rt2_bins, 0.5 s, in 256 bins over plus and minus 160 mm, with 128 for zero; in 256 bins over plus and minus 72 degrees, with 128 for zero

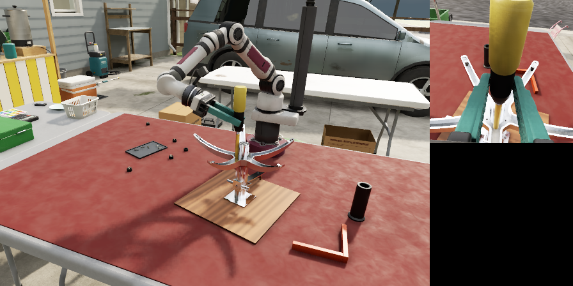R 414 -11 266, 0 94 -34, 100 0 -1, 29. Camera 1217 218 557, -86 -32 -40, -36 93 3

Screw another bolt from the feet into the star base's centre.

0 127 128 132 128 128 128 255
